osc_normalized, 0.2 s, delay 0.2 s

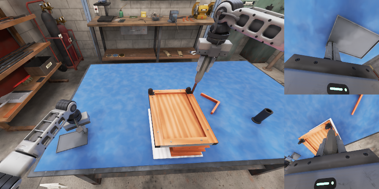R 563 -275 1090, 1 0 -100, -21 -98 0, 29. L 426 328 775, 0 1 -100, -44 90 1, 2. Base. Head 0 45. Camera 119 0 1366, 71 0 -71, 0 -100 0

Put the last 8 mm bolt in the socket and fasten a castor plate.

[-0.004, -0.002, 0.006, 0.000, 0.000, 0.000, 1.00, -0.006, -0.024, 0.107, -0.037, 0.000, 0.028, 0.95, 0.000, 0.000, 0.000, 0.000, 0.000]
